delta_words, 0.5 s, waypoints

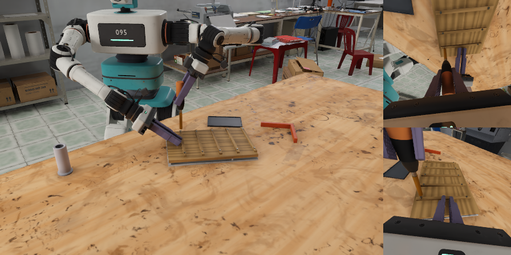R -53 540 956, 81 58 -7, -9 0 -100, 12. L -53 413 1033, -49 87 -9, 18 0 -98, 30. Base. Camera 580, 0 45 89, 100 0 0

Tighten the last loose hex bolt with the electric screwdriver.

R left 2 down 15 away 2 tipleft 2 L left 2 down 5 tipaway 0 close 30 B500500500
